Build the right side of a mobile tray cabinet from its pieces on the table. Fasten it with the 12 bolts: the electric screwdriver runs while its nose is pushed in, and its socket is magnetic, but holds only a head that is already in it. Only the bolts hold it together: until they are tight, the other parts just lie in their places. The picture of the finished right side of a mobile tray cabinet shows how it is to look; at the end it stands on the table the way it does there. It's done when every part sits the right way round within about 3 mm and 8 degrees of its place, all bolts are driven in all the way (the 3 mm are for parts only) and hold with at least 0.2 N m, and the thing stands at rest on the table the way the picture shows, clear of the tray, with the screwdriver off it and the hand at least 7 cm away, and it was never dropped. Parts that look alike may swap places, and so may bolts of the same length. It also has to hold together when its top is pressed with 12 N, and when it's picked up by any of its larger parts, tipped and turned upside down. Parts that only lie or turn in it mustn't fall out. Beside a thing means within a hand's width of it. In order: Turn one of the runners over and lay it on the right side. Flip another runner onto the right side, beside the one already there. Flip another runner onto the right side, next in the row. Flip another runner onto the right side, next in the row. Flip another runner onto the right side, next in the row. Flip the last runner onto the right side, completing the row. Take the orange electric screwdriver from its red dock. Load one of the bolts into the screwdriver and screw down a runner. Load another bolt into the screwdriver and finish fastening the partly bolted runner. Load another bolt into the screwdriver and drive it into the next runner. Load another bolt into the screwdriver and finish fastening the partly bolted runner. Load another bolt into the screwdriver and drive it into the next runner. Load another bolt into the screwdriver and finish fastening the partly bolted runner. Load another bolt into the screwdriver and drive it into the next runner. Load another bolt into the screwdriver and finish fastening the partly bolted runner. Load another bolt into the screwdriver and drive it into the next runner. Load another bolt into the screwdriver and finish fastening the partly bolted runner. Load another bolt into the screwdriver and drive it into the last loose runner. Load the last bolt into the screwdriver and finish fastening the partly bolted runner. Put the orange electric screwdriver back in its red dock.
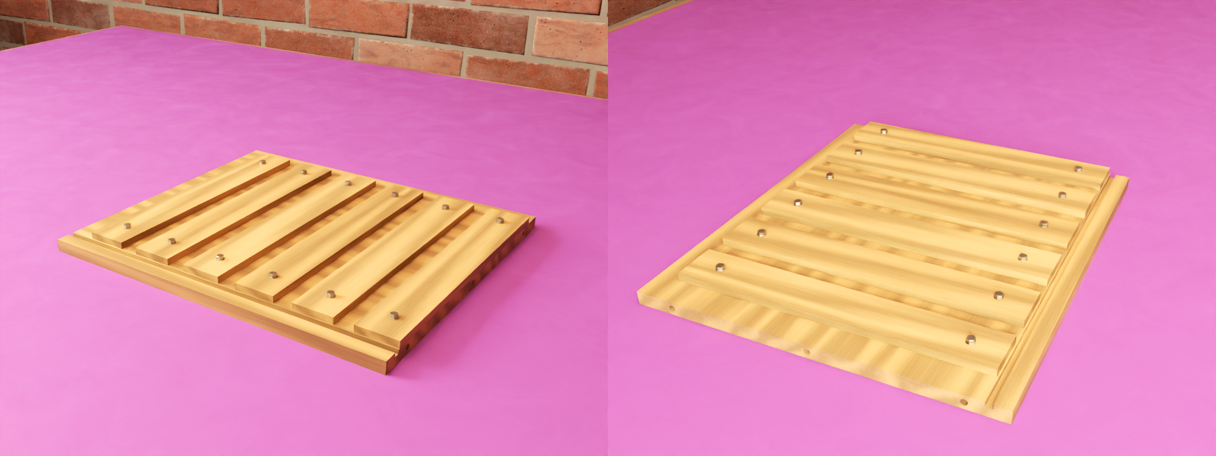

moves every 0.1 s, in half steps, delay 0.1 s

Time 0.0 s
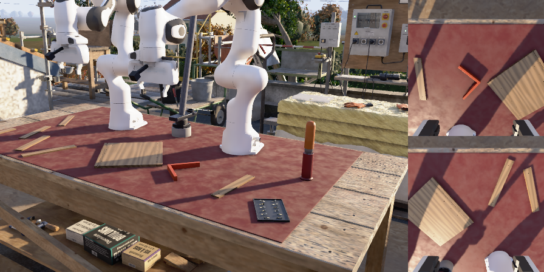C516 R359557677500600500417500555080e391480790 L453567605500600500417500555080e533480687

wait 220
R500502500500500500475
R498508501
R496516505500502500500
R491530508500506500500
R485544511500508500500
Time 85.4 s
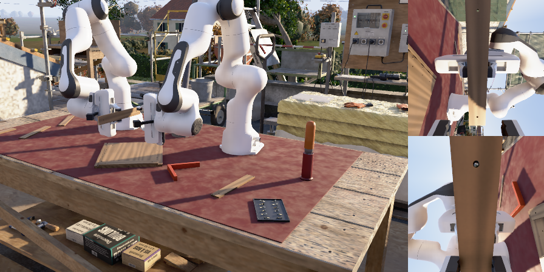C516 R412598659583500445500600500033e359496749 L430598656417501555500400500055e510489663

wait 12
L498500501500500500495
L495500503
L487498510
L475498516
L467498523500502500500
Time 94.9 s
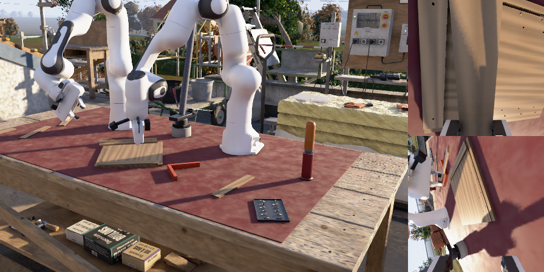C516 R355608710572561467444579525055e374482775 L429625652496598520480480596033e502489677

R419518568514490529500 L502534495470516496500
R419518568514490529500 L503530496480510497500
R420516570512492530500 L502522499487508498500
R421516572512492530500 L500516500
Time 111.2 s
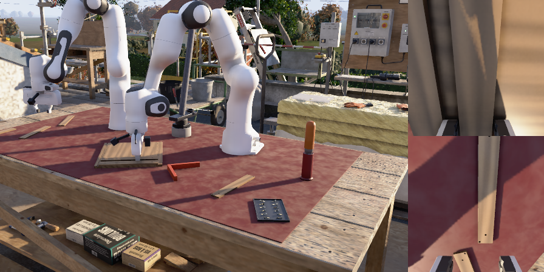C516 R289622771500600500402500520050e363484785 L430642651501600500491500600039e487498677

R476538461 L498470501503498501500
R473546456 L500462500504496500500
R471550457 L500456500510494501516
R479550466 L501454502518490504500
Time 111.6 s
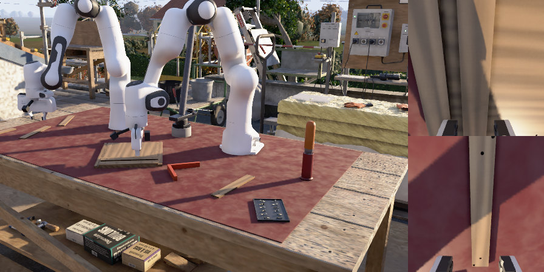C516 R285629764501600501402500520050e351489784 L430636651500600502490498599039e492495679

R485544477 L502458503528484505500
R492538491 L499462507537478509500
R498534497 L499464507545474511500
R502530499 L500466509554470515500
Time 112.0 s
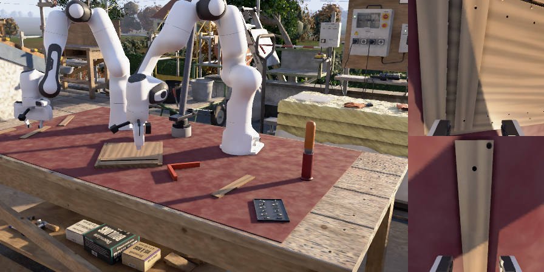C516 R281639759501600501402501520050e341495780 L430626652493597524477475594055e500490676

R502526499 L499466510559466520500
R500518500 L498464508560464526500
R500508500500500500460 L496462509561464530500
R500502500500500500460 L497460506558464534500
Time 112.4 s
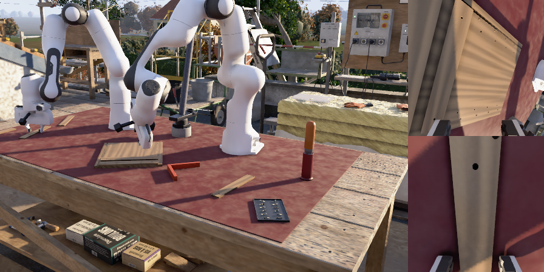C516 R281644758500600500402500520050e336499779 L430619654469577556465436568055e506489671

R500500500500500500460 L497458506553464537500
R500500500500500500460 L498454505549466539500
R500500500498500501490 L499454507545468539500
R500500500498500501490 L500452504540468539500
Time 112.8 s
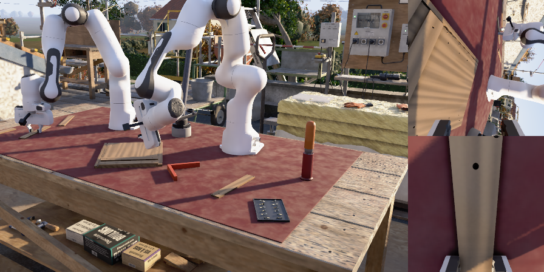C516 R281644758501600500402500520033e336499779 L429610656437541566473409531055e509489667

R498500501500500500490 L502454503536472535500
L503460501528478530500
R500500500 L501470502521482525500
L501478502514488517500
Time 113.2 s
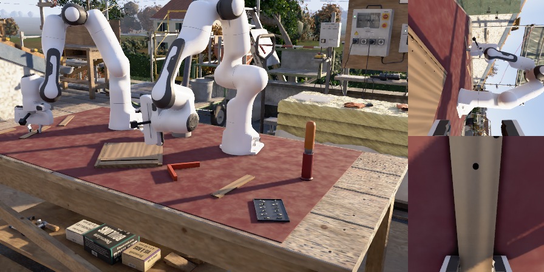C516 R281644759500600500402500520033e336499779 L429600657419509559493400506055e511489664

L503486501509492511500
hold
hold
hold
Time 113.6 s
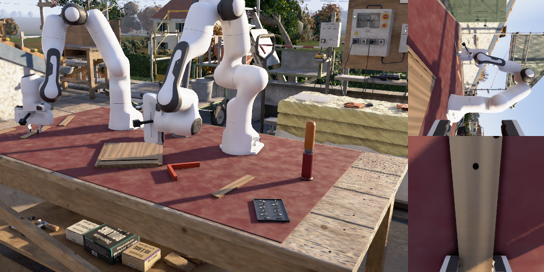C516 R281644758500600500402500520033e336499779 L430598657416500555500400501055e512489663

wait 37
R500496500
R500490500
R500480500 L502500499
R502472499 L503498498
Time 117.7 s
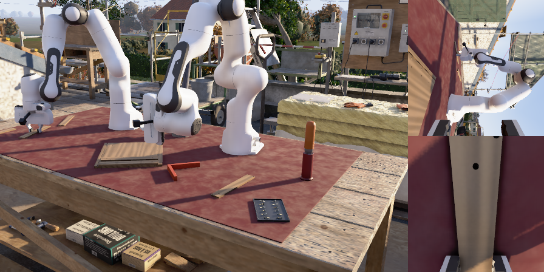C516 R281643758500600500402500520033e337498779 L430598657416500555500400500055e511489662

R503460498
R509452492500500496500 L501500497
R517444486498502492500 L501500497
R527440478498504488500 L502500499
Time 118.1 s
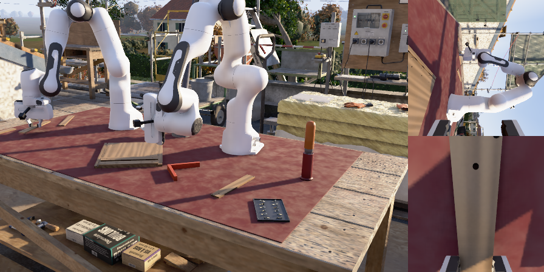C516 R282636758501600500402501520033e343493781 L430598657416500555500400500055e512489662

R541436470497504483500
R552436462495504480500
R561436454493506476500
R569440447493506472500
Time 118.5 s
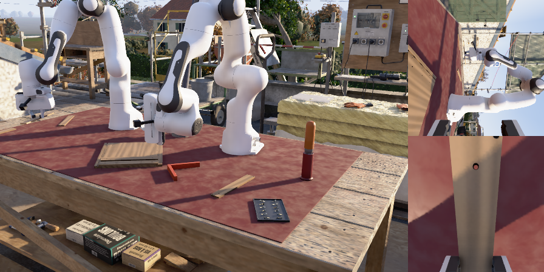C516 R290622752512599497403512523033e357486782 L430598657416500555500400500055e512489662

R574444444492506470500
R576450444492506470500
R579460440492506470500
R582470438492506470500
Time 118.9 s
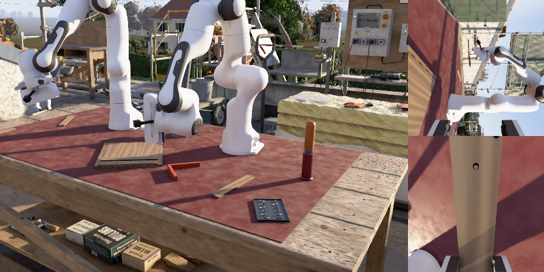C516 R305611740530595491409532526033e371482780 L430598657416500555500400500055e512489662

R587478435491506471500
R589484434491506471500
R589490434491508471500
R591494433488508470500
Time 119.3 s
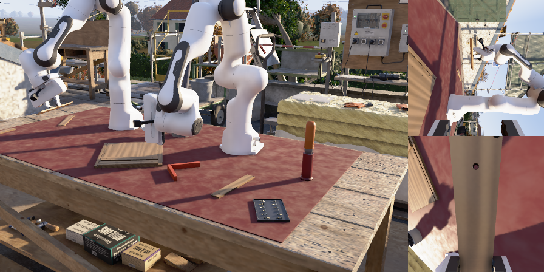C516 R323606727548586484419551528033e376481779 L430598657416500555500400500055e512489662

R591498433488508470500
R590498431489506472500
R590498431487506473500
R588498432487508473500
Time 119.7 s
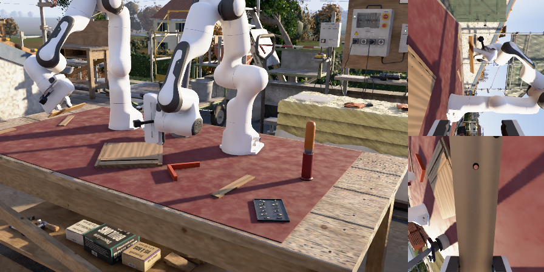C516 R342605713564573475432568528033e376482777 L430598657416500555500400500055e512489662

R586500433486510471500
R588500432487508473500
R588498432487508473500
R589498429487508473500
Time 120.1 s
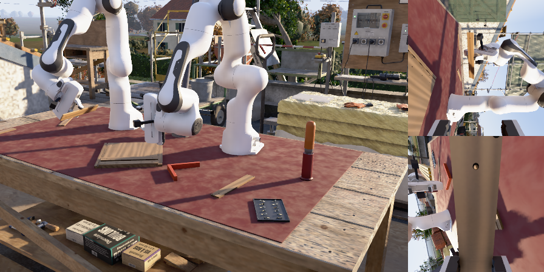C516 R361604699575557466449582524033e374483773 L430598657416500555500400500055e512489662

R587498430487508473500
R588496432485508474500e466516468
R586494433485508474500
R587492435485510474500
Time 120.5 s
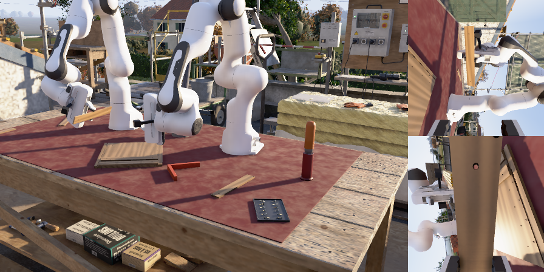C516 R379604684582538457466592518033e368486766 L430598657416500555500400500055e512489662

R586488436485510474500
R584486437485508474500
R577484441487508477500
R571484446488508479500
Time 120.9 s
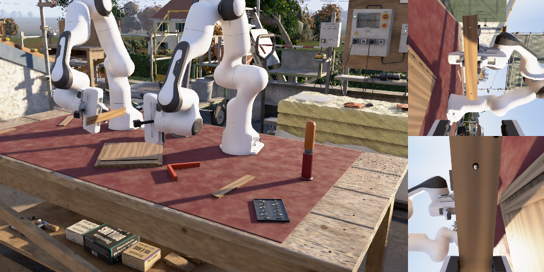C516 R397601670585517450485598509033e361491758 L430598657416500555500400500055e512489662

R558486456488506484500
R544490468492504486500
R528494477495504491500
R518496487497502495500
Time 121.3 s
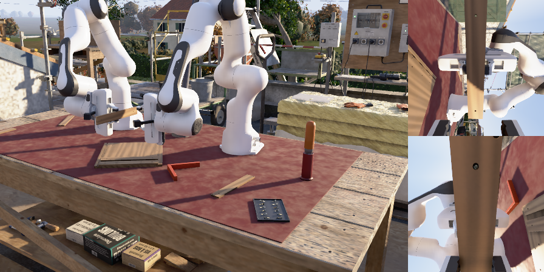C516 R410598661584503446498600501033e357496752 L430598657416500555500400500055e512489662

R508498493
hold
hold
hold
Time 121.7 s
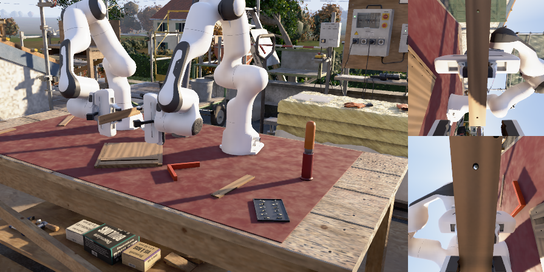C516 R412598659584500445500600500033e357497750 L430598657416500555500400500055e512489662

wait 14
L500500500500500500495
L497500502
L491498508
L479498516
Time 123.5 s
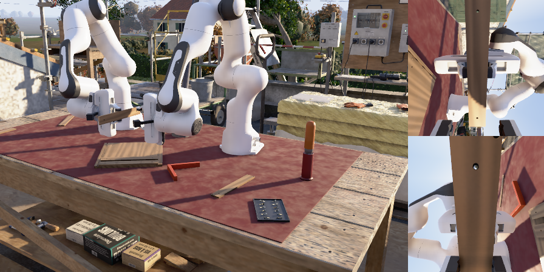C516 R412598659584500445500600500033e357497750 L430598657416500555500400500050e512489662

L471498521
L465498524
L464498525
L467498523
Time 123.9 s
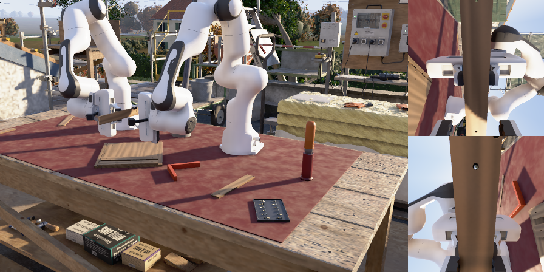C516 R412598659584500445500600500033e357497750 L423597661416500555500400500050e510489664

L472500520500500500500
L478500514
L484500512
L491498508
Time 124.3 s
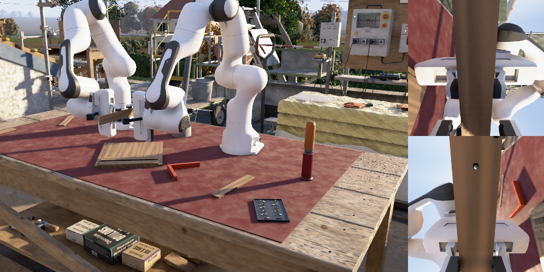C516 R412598659584500445500600500033e357497750 L418597665417500555500400500050e507490665

L496500505
L498500501
hold
L500500500500500500460
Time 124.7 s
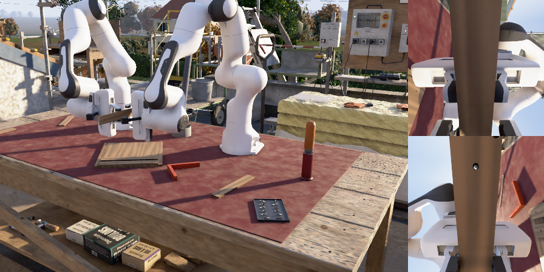C516 R412598659584500445500600500033e357497750 L417597666416500555500400500050e507490665

L500500500500500500460
L500500500500500500460
L500498500500500500466
hold
hold
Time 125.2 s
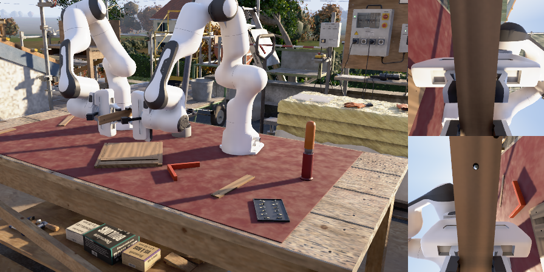C516 R412598659584500445500600500033e357497750 L417597666416500555500400500033e507490665

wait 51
R500502500500500500517
hold
hold
hold
hold
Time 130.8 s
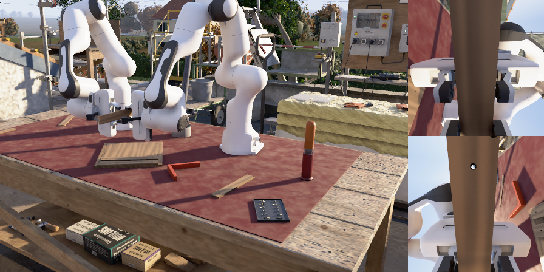C516 R412598659584500445500600500050e356497750 L417597666416500555500400500033e507490665

hold
R498500501 L502502499
R495500503 L505502497
R490500506 L509500492
R484500512 L515500489499500498500
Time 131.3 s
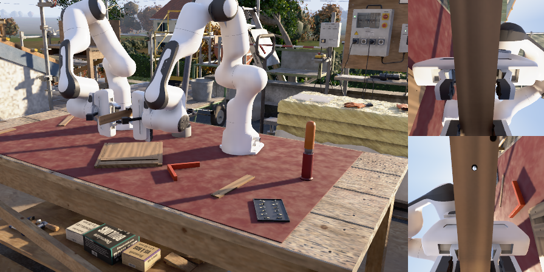C516 R411598659584500445500600500050e356497750 L418597666416500555500400500033e507490665

R475500516 L519504489497504495500
R464500525501500502500 L521510488492508491500
R455502534503498505505 L521514488487512485500
R446506546504496507500 L520518491481516479500
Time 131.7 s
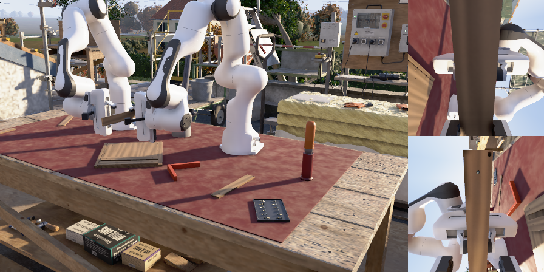C516 R405598664583501445499600501050e357495753 L422599663419507558495400504033e509489665

R438506553506494510500 L517526497475522473500
R431508562508492514500 L513534502469526465500
R428510568510490517500 L509538504462530462500
R426514576511488519500 L507542505455534461500
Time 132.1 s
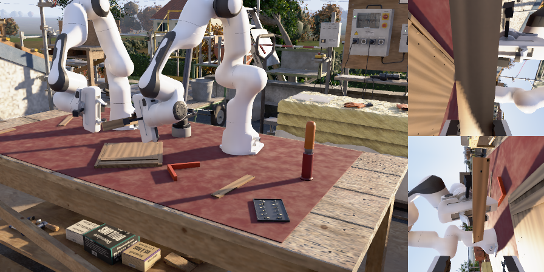C516 R392599676585511449490599506055e360491760 L425605663434535566476406525033e511487669

R427514578512488521500 L506542503452534463500
R426514581512488521500 L506538503451532466500
R428512580512488521500 L505536504450532468500
R425514579510488522500 L505538504448532472500
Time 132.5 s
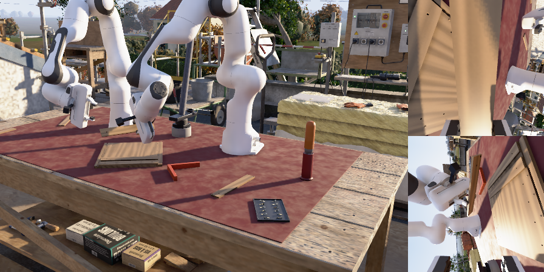C516 R376602693586528457475596512055e365486768 L427613663463571561464429561033e510487673

R423514575510488522500 L504540503445534476500
R420514575510488522500 L505540502443534479500
R419514568510488522500 L504540503445532483500
R416514563510488522500 L504540503449528487500
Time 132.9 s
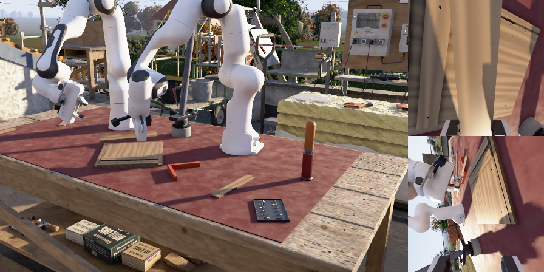C516 R360605709583544465459590516055e367484773 L428622663490594533474465590033e506488677

R415514561510488522500 L504538503458524491500e470512519
R412514563508488523500 L501534502467518494500
R413512565508488523500 L501532502475514496500
R414512571508488523500 L501528502483510498500
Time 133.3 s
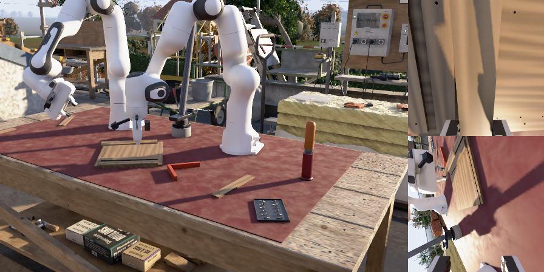C516 R341608722577558474444581518055e365484776 L429629663500600506487494599033e500490680

R419512576507488526500 L501520502
R424514582508488526500 L501514502497502499500
R429512586507488524500 L501508502
R435512592507490524500 L500504500
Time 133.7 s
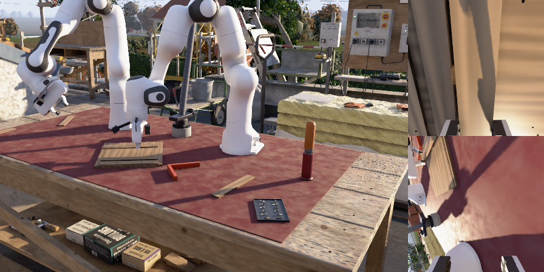C516 R325610739567572483430569516055e364484780 L429633664501600500491500600033e496492681

R443512594507490524500
R449514597507488524500
R455514599505488525500
R463512601505488525500
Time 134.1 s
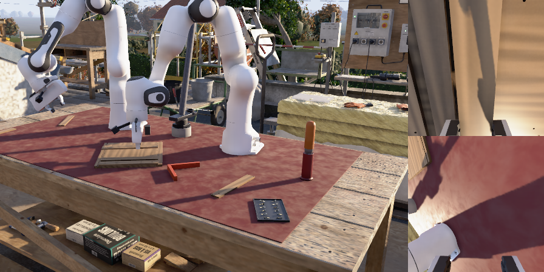C516 R313613759555583491418556513055e365483783 L429633663500600500491500600033e495492681

R470510602505490525500
R477510602505490525500
R483508604503490526500
R491510606503490526500
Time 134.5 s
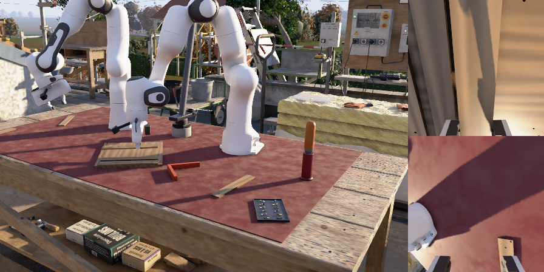C516 R308615781541591496409541507055e369482787 L429633663500600500491500600033e495492681

R498510607504490523500
R504510605504488523500
R503510604502488524500e518498511
R503512604502490524500
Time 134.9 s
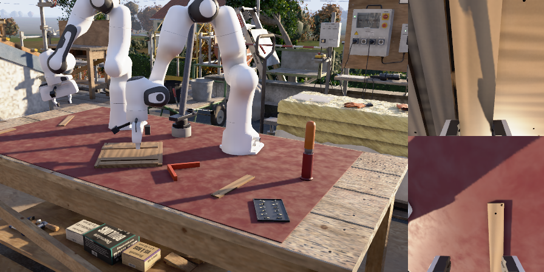C516 R307617803525597499403525500055e374481792 L429633663500600500491500600033e495492681

R501512600502492524500
R498510595501492522500
R494510584502492520500
R493508568502494515500
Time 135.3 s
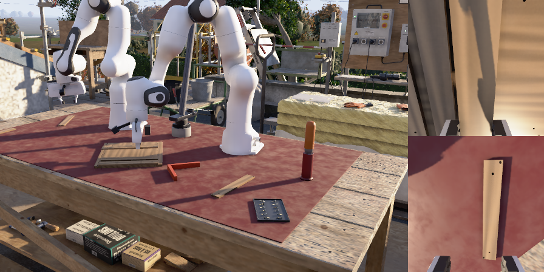C516 R307619823508600499401508494055e374481795 L429633663500600500491500600033e495492681

R493506552501496511500
R495504535500496509500
R497504520
hold
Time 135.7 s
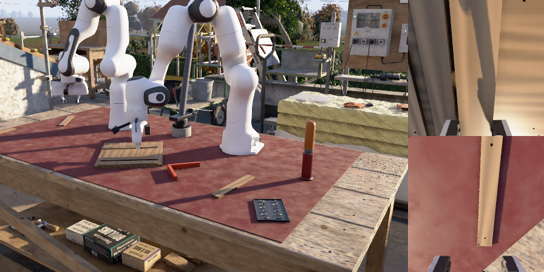C516 R306620833501600499400501490055e371482799 L429633663501600500491500600033e495492681

hold
R498500501
hold
hold
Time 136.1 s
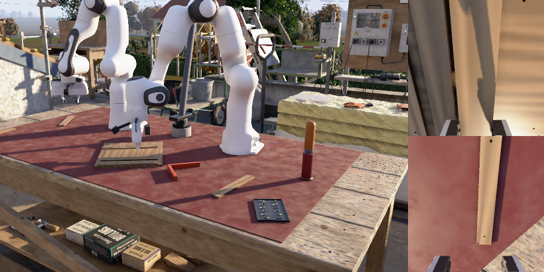C516 R306620834500600500400500490055e370482799 L429633663501600500491500600033e495492681

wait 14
L500502500
L500504500
L500510500
L500518500
